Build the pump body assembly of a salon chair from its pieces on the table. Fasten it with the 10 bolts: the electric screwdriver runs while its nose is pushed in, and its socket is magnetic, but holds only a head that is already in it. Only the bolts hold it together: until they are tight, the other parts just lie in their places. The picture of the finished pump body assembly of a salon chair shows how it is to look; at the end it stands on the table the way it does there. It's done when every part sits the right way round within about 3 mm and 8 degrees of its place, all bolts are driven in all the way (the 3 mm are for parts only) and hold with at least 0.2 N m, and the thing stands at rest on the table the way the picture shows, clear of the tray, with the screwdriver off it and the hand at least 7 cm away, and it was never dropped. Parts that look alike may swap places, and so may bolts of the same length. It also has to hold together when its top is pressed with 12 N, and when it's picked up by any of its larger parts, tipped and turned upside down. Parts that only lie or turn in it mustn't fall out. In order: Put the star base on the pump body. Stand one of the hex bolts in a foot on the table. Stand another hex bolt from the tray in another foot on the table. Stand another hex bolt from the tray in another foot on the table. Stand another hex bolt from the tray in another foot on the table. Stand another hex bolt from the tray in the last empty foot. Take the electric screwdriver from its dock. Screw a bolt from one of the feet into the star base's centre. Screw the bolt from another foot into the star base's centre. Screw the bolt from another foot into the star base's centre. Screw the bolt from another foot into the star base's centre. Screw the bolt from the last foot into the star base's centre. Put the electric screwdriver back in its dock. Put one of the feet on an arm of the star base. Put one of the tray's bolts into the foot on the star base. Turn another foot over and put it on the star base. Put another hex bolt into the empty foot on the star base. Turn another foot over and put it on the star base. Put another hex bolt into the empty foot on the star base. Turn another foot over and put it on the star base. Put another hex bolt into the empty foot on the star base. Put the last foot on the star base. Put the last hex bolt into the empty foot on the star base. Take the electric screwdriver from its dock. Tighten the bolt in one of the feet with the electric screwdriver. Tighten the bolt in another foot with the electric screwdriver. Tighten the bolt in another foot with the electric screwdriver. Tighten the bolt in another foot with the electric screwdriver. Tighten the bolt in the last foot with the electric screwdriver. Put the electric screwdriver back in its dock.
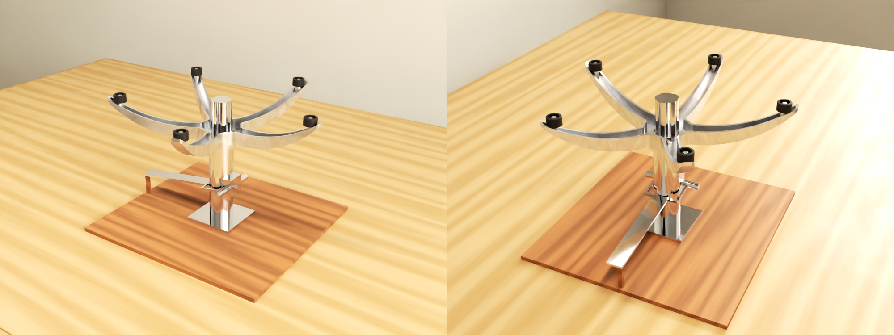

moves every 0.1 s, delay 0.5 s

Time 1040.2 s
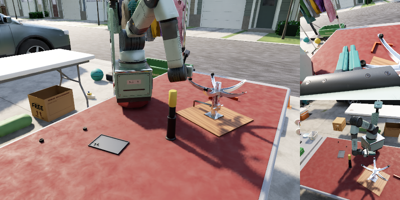C523 R548572531532516593595500468006e507485488

hold
hold
hold
hold
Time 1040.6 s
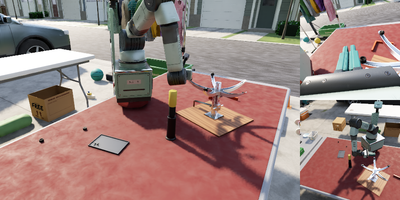C523 R548576531532516593595500468006e508488486

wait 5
R501500500
R502500499
R503500499
R504500499
R504500499
R505500498
R505500498
R505500498
R506500498
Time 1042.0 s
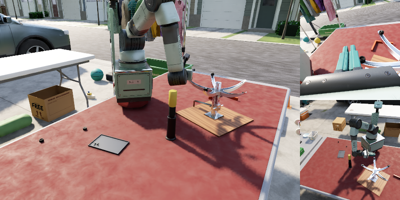C523 R549576530532516593595500468006e509488486

R506501498
R505501498
R505500498
R505500498
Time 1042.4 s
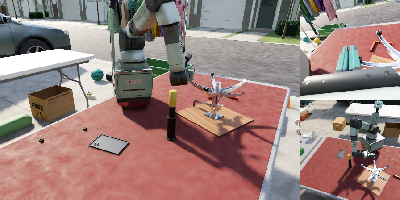C523 R551576530532516593595500468006e510488486

R504501498
R503501498
R502502499
R502503500
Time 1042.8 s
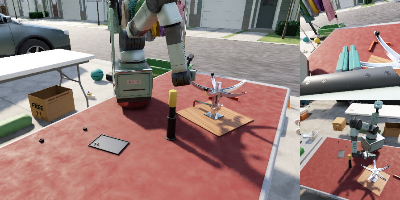C523 R553576529532516593595500468006e511489486

R501503500
R500503500
R499503500
R500504500
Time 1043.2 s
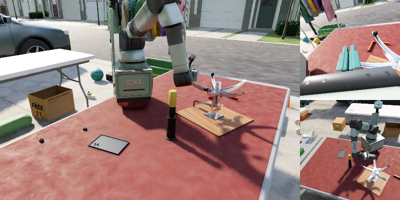C523 R555576528532516593595500468006e511490486

R500504500
R500503500
R500500500
hold
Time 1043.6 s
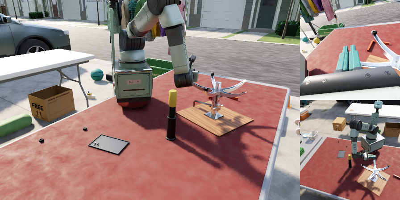C523 R555577528532516593595500468006e512491486

hold
hold
hold
hold
